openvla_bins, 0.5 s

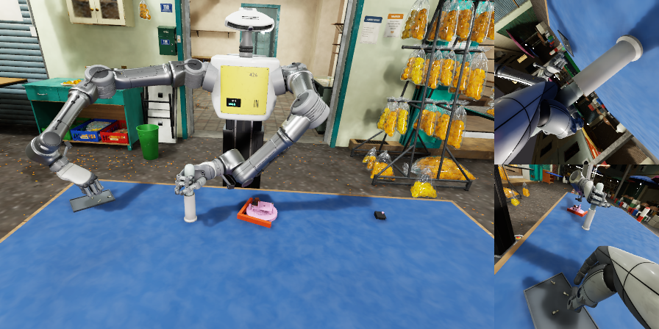R -590 110 1048, 1 73 68, 95 20 -24, 0, tips 18 40 122, 19 62 123, 7 47 80, -11 44 72. L -213 90 892, -29 46 -84, 95 5 -30, 0, tips 19 -51 132, 17 -66 134, 7 -43 80, -10 -39 75. Base. Camera 628, 5 -90 -43

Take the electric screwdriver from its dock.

128 128 129 129 127 128 0 128 128 128 128 128 128 128 128 128 128 128 128 128 127 127 128 128 128 1 128 128 128 128 128 128 128 128 128 128 128 127 128 128 128
